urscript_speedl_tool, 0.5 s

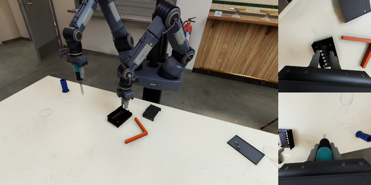R -315 439 771, -1 100 -2, -87 1 49, 33. L -51 573 687, -3 100 3, 51 4 -86, 28. Base. Camera 1420, 3 57 82, 100 -6 0

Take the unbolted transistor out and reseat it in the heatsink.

speedl(in_tool([0.000, 0.001, 0.000, 0.00, 0.00, 0.00]), a=5) # right
rq_move(255) # right
speedl(in_tool([0.000, -0.003, 0.014, -0.05, 0.01, 0.09]), a=5) # left
rq_move(190) # left
set_base([0.000, 0.000, 0.000])
